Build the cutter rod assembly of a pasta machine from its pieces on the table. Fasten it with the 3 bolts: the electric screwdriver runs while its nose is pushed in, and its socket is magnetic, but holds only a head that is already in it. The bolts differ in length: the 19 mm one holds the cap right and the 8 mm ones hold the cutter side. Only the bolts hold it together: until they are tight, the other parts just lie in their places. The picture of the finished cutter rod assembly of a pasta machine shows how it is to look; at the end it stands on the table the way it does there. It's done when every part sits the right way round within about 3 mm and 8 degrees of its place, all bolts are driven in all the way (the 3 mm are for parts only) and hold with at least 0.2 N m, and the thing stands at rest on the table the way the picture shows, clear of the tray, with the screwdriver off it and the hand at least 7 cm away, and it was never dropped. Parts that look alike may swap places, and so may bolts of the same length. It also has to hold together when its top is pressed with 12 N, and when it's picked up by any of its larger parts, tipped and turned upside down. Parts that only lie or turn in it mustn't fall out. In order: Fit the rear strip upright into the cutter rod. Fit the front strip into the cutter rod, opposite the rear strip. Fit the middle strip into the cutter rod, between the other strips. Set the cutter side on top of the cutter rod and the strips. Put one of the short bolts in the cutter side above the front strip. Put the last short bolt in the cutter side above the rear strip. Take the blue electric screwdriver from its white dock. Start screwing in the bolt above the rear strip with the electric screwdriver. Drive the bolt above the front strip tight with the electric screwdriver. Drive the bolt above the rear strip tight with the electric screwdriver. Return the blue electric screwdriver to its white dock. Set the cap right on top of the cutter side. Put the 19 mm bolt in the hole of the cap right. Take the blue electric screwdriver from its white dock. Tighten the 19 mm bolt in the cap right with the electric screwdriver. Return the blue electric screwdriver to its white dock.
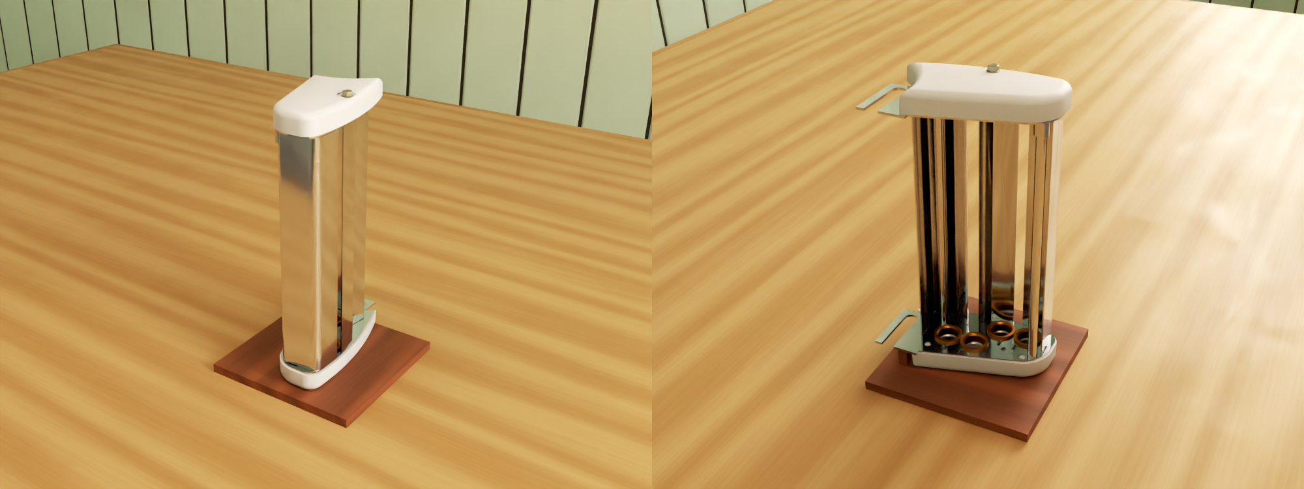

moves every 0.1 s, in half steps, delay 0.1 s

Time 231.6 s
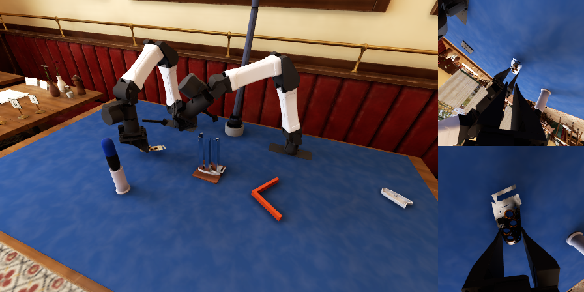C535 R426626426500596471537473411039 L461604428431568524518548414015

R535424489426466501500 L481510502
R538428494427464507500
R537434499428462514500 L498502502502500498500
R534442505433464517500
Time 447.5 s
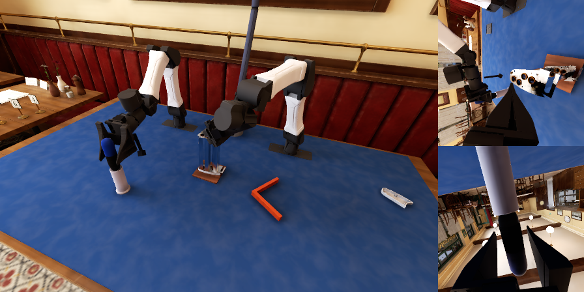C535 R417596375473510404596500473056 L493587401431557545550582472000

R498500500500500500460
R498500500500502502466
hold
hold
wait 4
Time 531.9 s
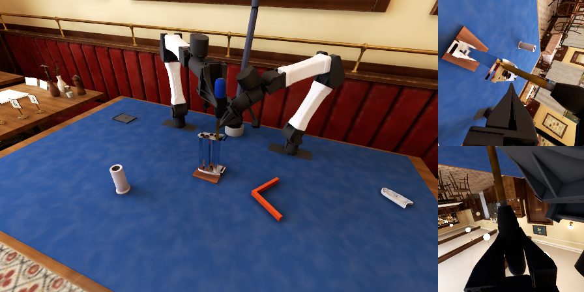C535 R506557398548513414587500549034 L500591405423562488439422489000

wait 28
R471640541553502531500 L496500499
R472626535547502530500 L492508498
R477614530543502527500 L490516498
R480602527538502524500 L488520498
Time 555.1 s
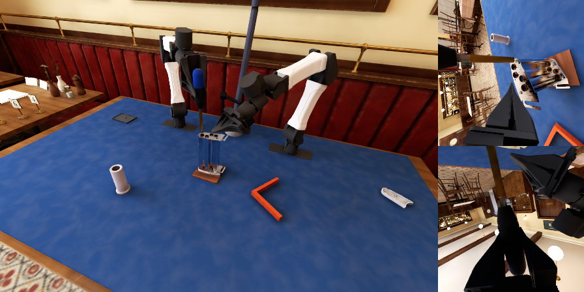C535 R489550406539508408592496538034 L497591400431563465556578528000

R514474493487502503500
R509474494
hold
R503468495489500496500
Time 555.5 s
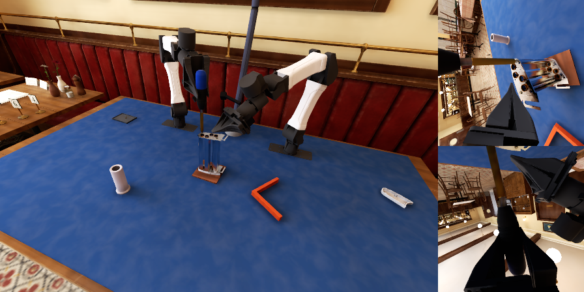C535 R491551405538509408592500538034 L497591400431563465556578528000

hold
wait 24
R499472496
R498476498
R498478498
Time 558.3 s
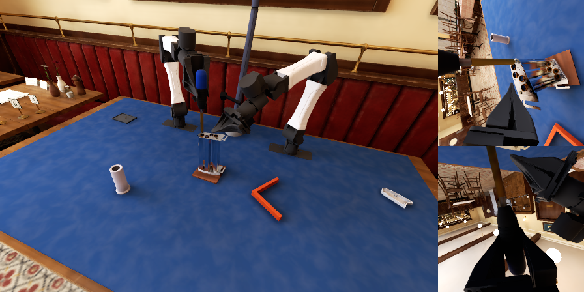C535 R491551405538509408592500538034 L497591400431563465556578528000

hold
R501468494
hold
R501470494
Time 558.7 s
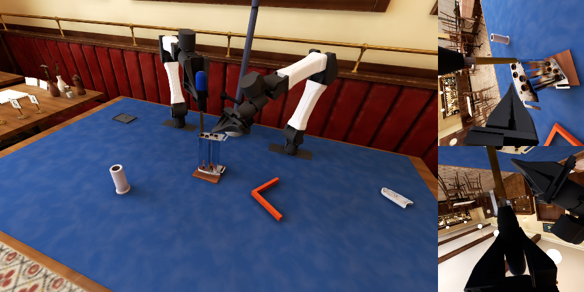C535 R491552406538510408593500538034 L497591400431563465556578528000

hold
hold
hold
hold
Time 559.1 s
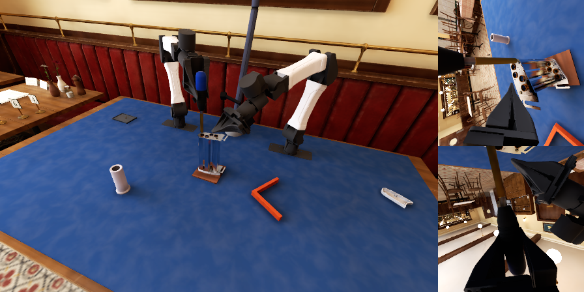C535 R491552405538510408593500538034 L497591400431563465556578528000

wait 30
R503468495
hold
R503466495489500496500
hold
hold
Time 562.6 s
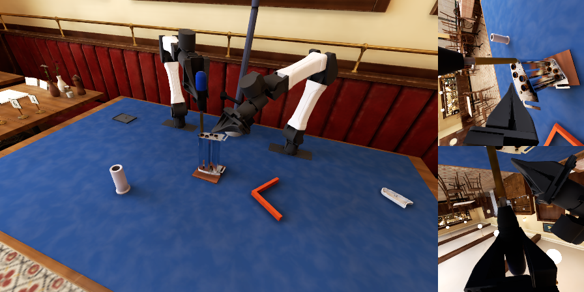C535 R491552405538510408592500538034 L497591400431563465556578528000

R501470494
R501470494487502495500
R501472494
hold
hold
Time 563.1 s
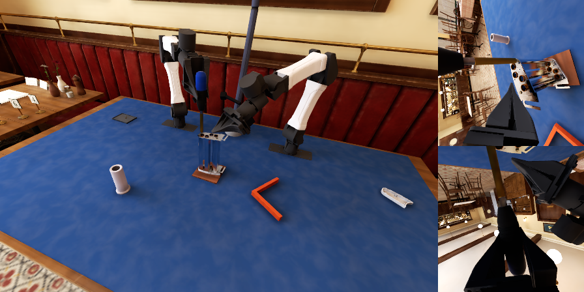C535 R491552405537510408593500537034 L497591400431563465556578528000

hold
hold
hold
hold
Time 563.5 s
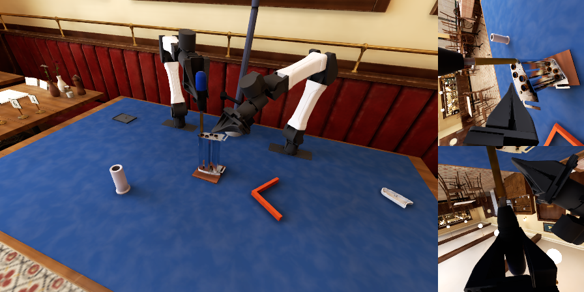C535 R491552405537510408593500538034 L497591400431563465556578528000

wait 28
R501468496
R501466496489500496500
hold
hold
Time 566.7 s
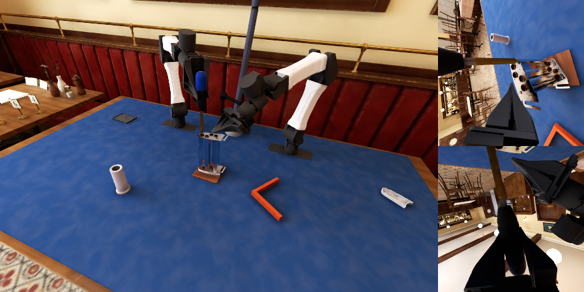C535 R491552405537510408593500538034 L497591400431563465556578528000

hold
R501470496
hold
R501472496487500495500
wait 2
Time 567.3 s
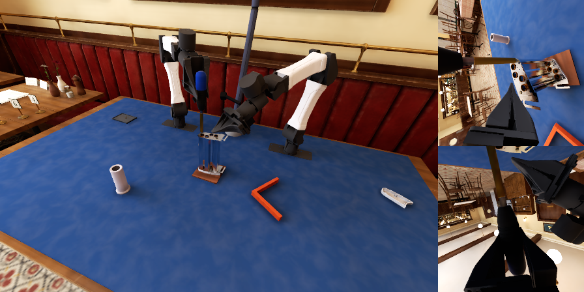C535 R491552405537509408593500537034 L497591400431563465556578528000

R503470496
hold
hold
hold
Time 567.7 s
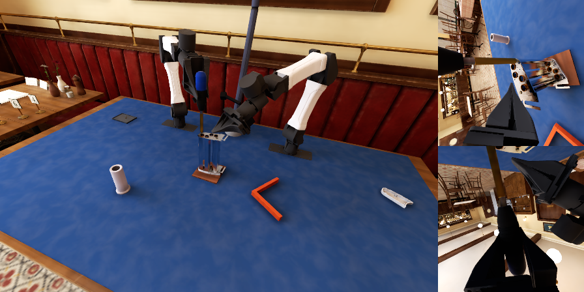C535 R491552405537509408593500538034 L497591400431563465556578528000

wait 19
R501468496
R501466496491500496500
hold
hold
hold
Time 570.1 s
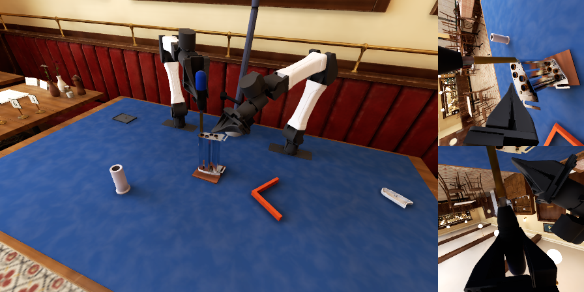C535 R491552406537510408593500538034 L497591400431563465556578528000

R503472495487500493500
hold
hold
hold
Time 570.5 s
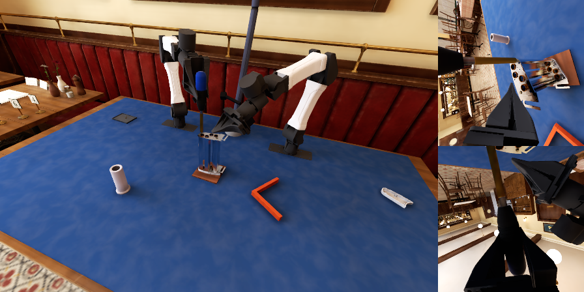C535 R491552405537510408593500537034 L497591400431563465556578528000

hold
hold
hold
hold
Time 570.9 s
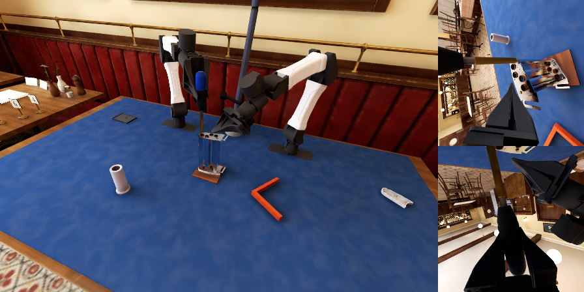C535 R491552405537510408593500538034 L497591400431563465556578528000

hold
hold
hold
hold
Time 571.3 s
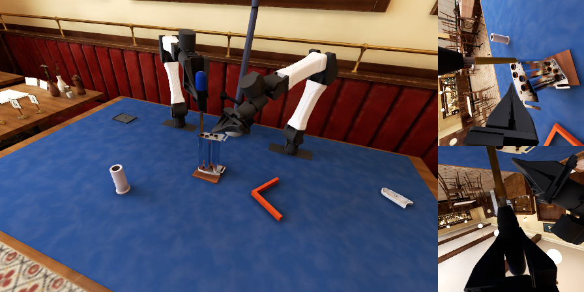C535 R491552405537510408593500538034 L497591400431563465556578528000

hold
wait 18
R505468495489500496500
hold
hold
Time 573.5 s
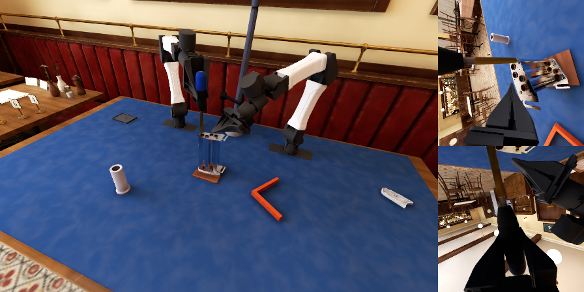C535 R491552405537510408593500538034 L497591400431563465556578528000

R501468496487500493500
hold
R503470495
hold
hold
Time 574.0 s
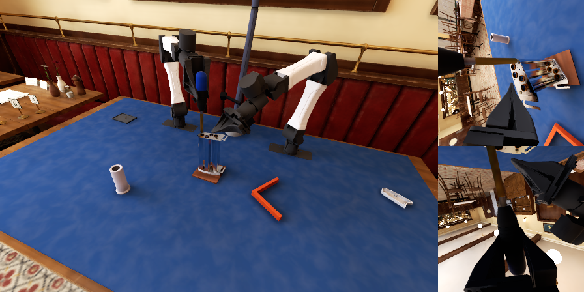C535 R491552405537510408593500538034 L497591400431563465556578528000

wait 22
R503474496489500494500 L496500497
R500492498496500497500 L493508494
R498512500504500501500 L491516492500498502500
R499530504511500506500 L489518494
R498550508516500510500 L493518494
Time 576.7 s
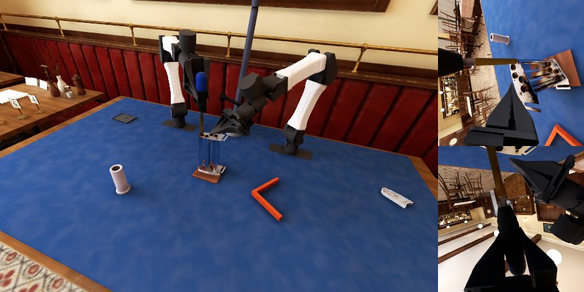C535 R491553405537511408593500537034 L496593399431563464556578529000

R494568511524500513500 L500520498503498496500
R491580514529500516500 L508524502504498491500
R490578516 L516530503505498487500
L521538506506498483500
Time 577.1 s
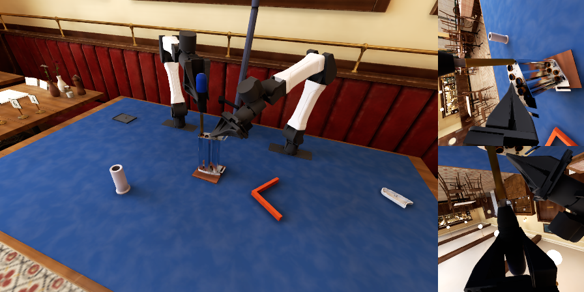C535 R491555405537512408593499538034 L495595399431563464556577529000

L525546509508500481500
L529550510509498477500
L528550512
hold
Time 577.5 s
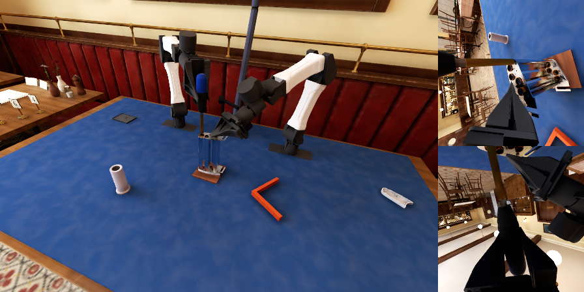C535 R491555405537512408593499538034 L495595399431564465557577529000

R490574518
hold
hold
hold
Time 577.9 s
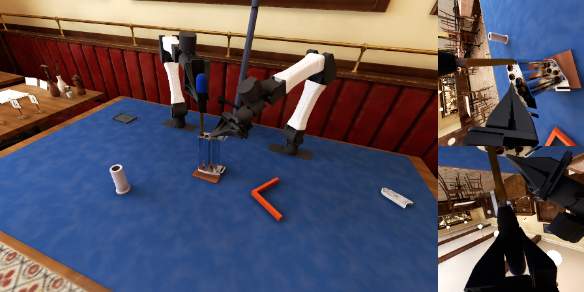C535 R491555405537512408593499538034 L495595399431564465556577529000

hold
hold
R489574516
L531550510
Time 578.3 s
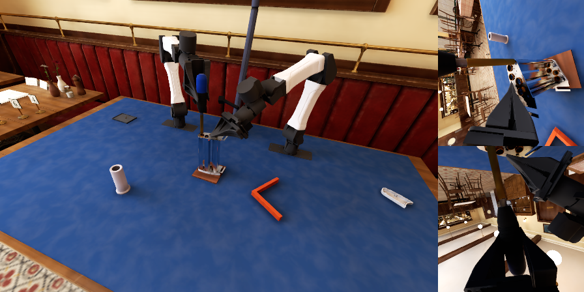C535 R491555405537512408593499538034 L495595399431564465556577529000

R490574518
R490574518
hold
hold
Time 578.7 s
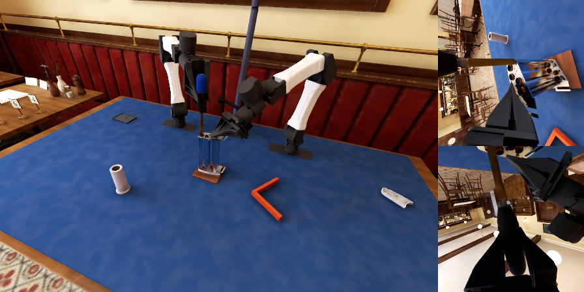C535 R491555405538512408593500538034 L495595399431563464556577529000

hold
hold
R488574518
hold
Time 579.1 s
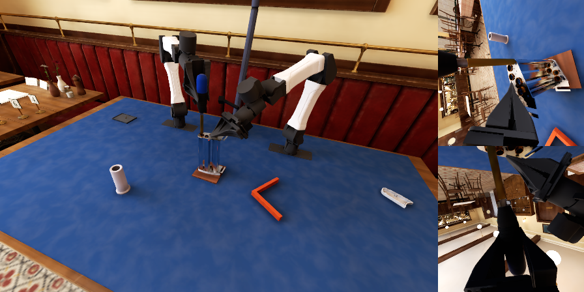C535 R491555405538512408593500538034 L495595399431563464556577529000

hold
hold
hold
hold
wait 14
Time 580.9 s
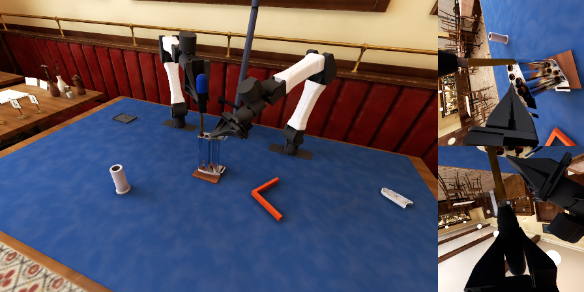C535 R491555405538512408593500538034 L495595399431563464556577529000

hold
hold
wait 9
R491548513519500508500
R493512503506500501500
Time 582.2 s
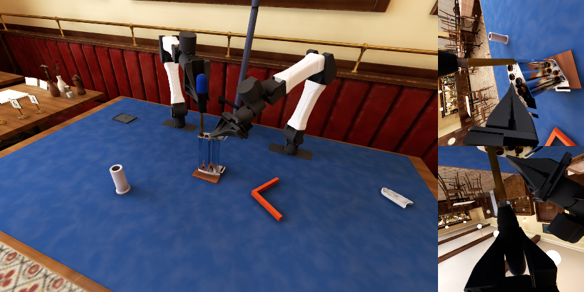C535 R491555405538512408593500538034 L495595399431563464556577529000

R496490499498500498500
R499478496493500494500
R501472496491500494500
R503466496487500493500
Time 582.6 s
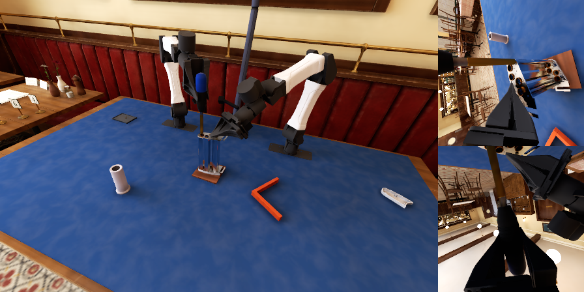C535 R491554405538510408592499538034 L495595399431563464556577529000

R503458495486500491500
R501448494482500490500
R504438493478500487500
R506430493476500487500
R506424493475500485500
R504420493473500484500
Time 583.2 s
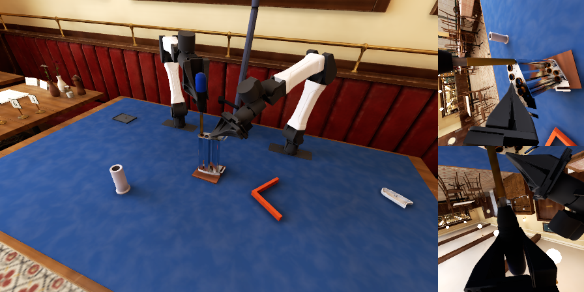C535 R491552405538508408592499538034 L495595399431563464556577529000

R504428493
hold
R503452496
R503454496484500490500
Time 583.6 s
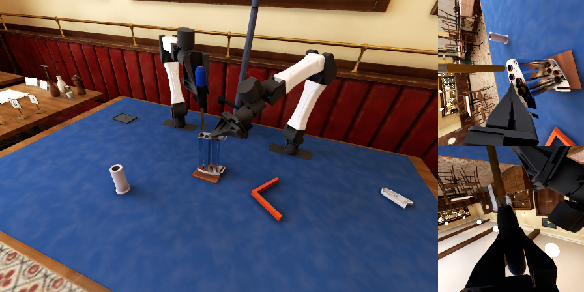C535 R491548405538503408592499538034 L495595399431563464556577529000

hold
hold
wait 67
R493458493486502491500 L527542510508500479500
R475452483488506489500 L519526508505500485500
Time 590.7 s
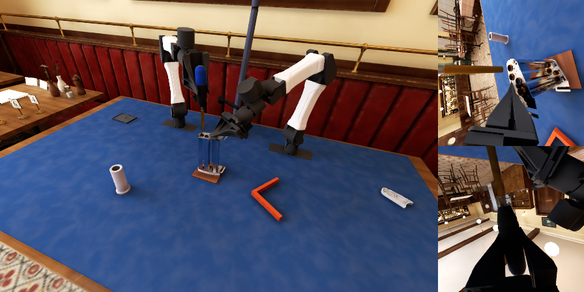C535 R491547404538502408593499538034 L495595399431563464556578529000

R448446473487512485500 L511508508504500493500
R418444463485520483500 L507494506500500498500
R399450455483526484500 L516480499496500497500
R390454447482530488500 L543468488491500492500
